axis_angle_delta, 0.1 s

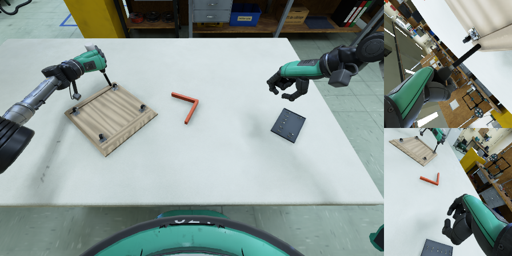R 468 -270 192, 0 0 -100, 71 71 0, 2, tips 17 35 106, 18 59 108, 6 43 74, -10 40 66, -22 39 60. L 758 406 146, 96 26 -11, -25 96 14, 0, tips 35 -64 103, 20 -37 68, 5 -36 68, -9 -32 64, -22 -31 61. Base. Head 0 52. Camera 110 -1 562, 55 0 -84, 0 -100 0

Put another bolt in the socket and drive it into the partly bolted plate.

right position: 0.1 0.0 0.0; gripper: 0.1; thumb: 0.0 0.0 0.0; index: -0.1 0.0 0.0; middle: 0.0 0.1 0.0; ring: 0.0 0.1 -0.1; little: 0.0 0.0 0.0
left position: 0.0 0.0 -0.1; rotation: 0.81 -0.56 -0.16 0.3; thumb: 0.0 -0.2 0.0; index: 0.1 -0.9 -1.1; middle: 0.0 -0.8 -0.8; ring: -0.1 -0.9 -0.9; little: 0.0 -0.8 -1.2
base: 0.0 0.0 0.0
head: 0.1 0.0
